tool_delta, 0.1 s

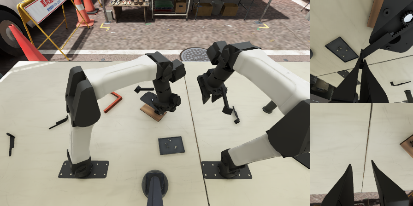R 238 477 386, -7 97 24, -97 -1 -24, 40. L 31 515 362, 25 95 -19, 61 0 80, 8. Camera 639, 0 78 62, 100 0 0

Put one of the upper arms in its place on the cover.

L501499500500500500492
